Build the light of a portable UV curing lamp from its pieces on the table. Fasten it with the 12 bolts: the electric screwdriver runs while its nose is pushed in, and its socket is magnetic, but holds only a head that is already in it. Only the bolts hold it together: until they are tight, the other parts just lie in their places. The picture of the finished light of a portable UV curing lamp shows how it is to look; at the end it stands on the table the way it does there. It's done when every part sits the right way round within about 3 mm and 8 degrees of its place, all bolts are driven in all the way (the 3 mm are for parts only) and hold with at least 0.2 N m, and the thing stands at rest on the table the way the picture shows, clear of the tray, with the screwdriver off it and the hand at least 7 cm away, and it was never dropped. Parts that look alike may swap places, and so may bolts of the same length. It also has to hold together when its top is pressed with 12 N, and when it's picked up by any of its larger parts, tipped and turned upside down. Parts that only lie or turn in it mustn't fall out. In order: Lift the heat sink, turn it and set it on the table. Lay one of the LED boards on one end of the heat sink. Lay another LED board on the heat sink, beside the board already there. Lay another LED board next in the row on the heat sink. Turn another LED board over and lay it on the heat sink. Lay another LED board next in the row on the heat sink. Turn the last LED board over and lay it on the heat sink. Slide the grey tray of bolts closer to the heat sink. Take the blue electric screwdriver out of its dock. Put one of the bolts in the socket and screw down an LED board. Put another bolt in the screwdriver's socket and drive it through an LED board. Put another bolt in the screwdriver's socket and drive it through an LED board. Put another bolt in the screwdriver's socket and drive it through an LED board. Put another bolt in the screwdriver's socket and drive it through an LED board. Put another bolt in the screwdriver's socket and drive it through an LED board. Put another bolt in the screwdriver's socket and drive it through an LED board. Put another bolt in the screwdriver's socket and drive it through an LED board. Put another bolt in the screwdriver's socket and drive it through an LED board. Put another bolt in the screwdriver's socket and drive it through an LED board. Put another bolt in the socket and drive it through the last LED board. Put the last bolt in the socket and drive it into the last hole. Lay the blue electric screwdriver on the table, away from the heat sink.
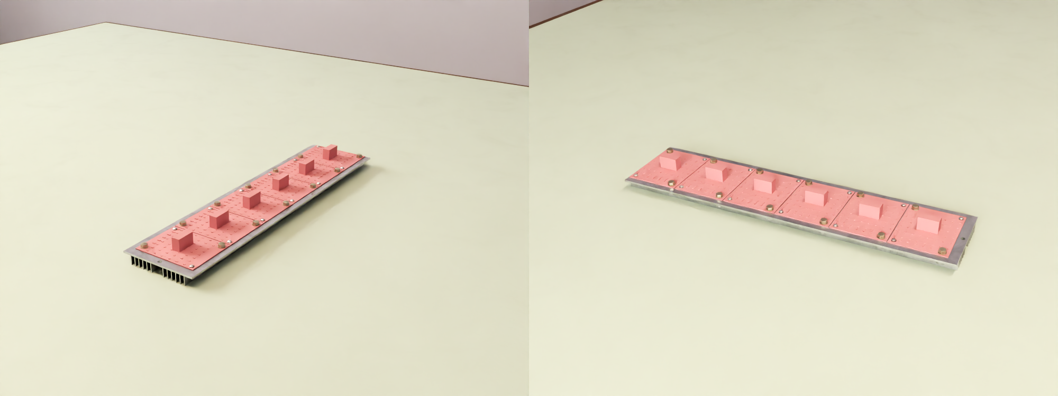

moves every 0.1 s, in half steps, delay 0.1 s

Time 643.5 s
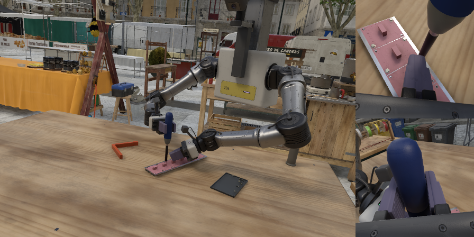C517 R499586494548497413413500451031e475586617 L503619496413549494494501600000e607566459

hold
hold
hold
hold
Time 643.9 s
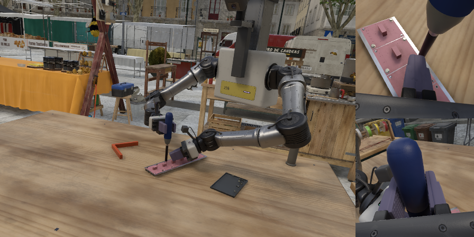C517 R499586494549497413413501451031e475586617 L503619496413549494494501600000e607566459

hold
hold
R502518505
hold
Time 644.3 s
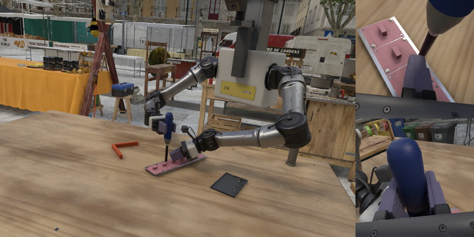C517 R499586494549497413413501451031e475586617 L503619496413549494494501600000e607566459

hold
hold
hold
hold
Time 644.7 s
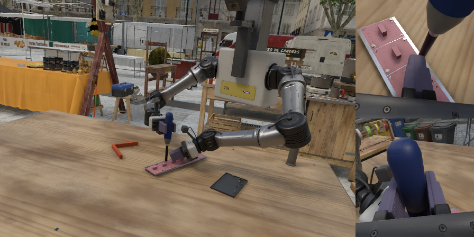C517 R499586494549497413413501451031e475586617 L503619496413549494494501600000e607566459

hold
hold
hold
hold
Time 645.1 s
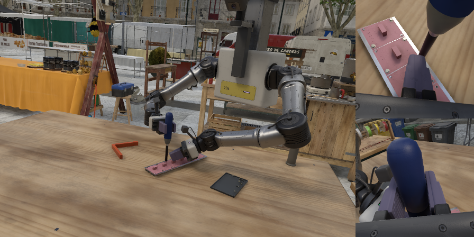C517 R499586494549497413413501451031e475586617 L503619496413549494494501600000e607566459

hold
hold
hold
hold
